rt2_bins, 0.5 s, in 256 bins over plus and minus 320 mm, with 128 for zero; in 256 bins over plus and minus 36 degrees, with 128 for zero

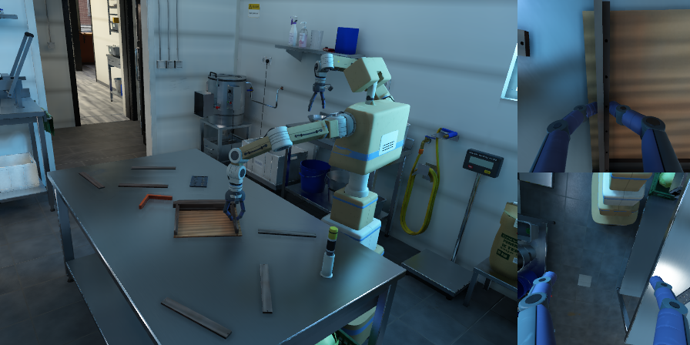R 394 -108 441, 0 0 -100, 0 100 0, 126, tips 0 -74 146, 0 74 147. L 272 661 27, -1 0 -100, 60 80 -1, 7, tips 0 12 145, 0 -12 146. Base. Camera -839 1794 894, 61 -70 -37, -74 -67 7

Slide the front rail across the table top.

0 128 128 128 128 128 128 0 128 128 128 128 128 128 147 106 127 128 128 179 255 128 128 128 128 128 128 128 128 128
